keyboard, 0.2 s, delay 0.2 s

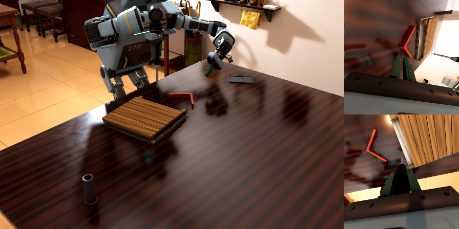R -81 631 1701, 0 100 -1, -67 0 -74, 29. L 200 820 1889, -53 60 -60, -55 -78 -30, 9. Base. Camera 920, 0 50 87, 100 0 0

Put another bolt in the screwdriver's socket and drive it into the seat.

R> a34 f3 s25 x29 L> d24 f3 w10 i11 q10 j4
